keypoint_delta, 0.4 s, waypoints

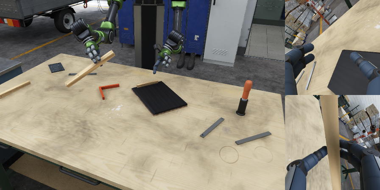R -216 466 1051, 39 30 -87, -37 -82 -44, 16, tips 0 -15 144, 12 18 146, -12 18 146. L 95 563 1186, -27 32 -91, -58 69 42, 72, tips 0 45 146, 12 -44 146, -12 -44 146. Base. Camera 764, 0 53 85, 100 0 0

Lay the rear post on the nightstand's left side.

R553506525524523534524565537t500519492i500481492m500482493 L491482506475506523525567511t500500500i500500500m500500500 B500500500
